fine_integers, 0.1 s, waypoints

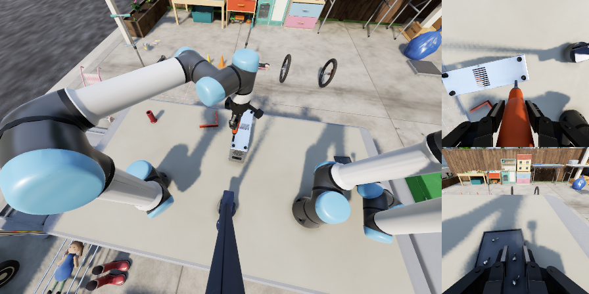R 345 -701 38, 88 2 -47, 2 -100 0, 22. L 325 17 323, 0 0 -100, -97 26 0, 42. Camera -95 12 846, 48 9 -87, 18 -98 0
34543,-70123,3784,-26829,-253,-16112,2199,32540,1686,32250,19119,-24926,-90,4244

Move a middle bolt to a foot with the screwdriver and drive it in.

34522,-70134,3814,-26832,-250,-16111,2198,32530,1689,32085,19196,-24831,-110,3257
